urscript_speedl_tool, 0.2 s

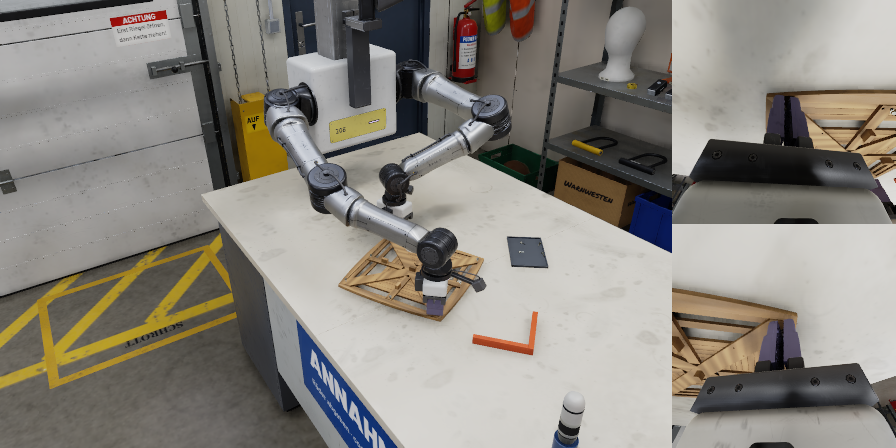R 185 867 1050, 0 100 0, -23 0 -97, 5. L 121 867 1413, 0 100 0, 74 0 -67, 5. Base. Camera 896, -3 51 86, 100 6 0

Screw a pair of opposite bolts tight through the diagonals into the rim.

speedl(in_tool([0.000, 0.001, -0.005, 0.00, 0.00, 0.00]), a=5) # right
rq_move(217) # right
speedl(in_tool([0.004, -0.003, -0.005, 0.01, 0.01, 0.04]), a=5) # left
rq_move(217) # left
set_base([0.000, 0.000, 0.00])
